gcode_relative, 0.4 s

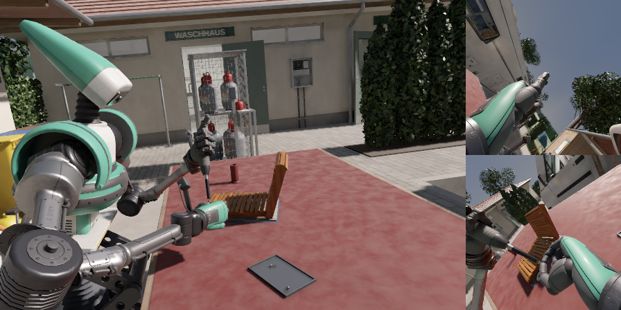R 382 -30 127, -14 97 -21, 99 13 -6, 0, tips 18 41 106, 19 53 108, 7 45 62, -10 43 56, -22 42 51. L 355 1 340, -43 -79 44, -90 31 -32, 0, tips 65 -96 79, 21 -40 74, 5 -41 76, -11 -35 72, -28 -43 75. Base. Camera 361 -936 481, 11 97 -22, 99 -14 -9

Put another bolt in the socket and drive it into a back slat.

T1 G91 G1 X2.1 Y2.1 Z3.7 A1.1 B-11.7 C5.5 S0.0
T2 G91 G1 X0.0 Y0.0 Z0.0 A0.0 B0.0 C0.0 S0.2
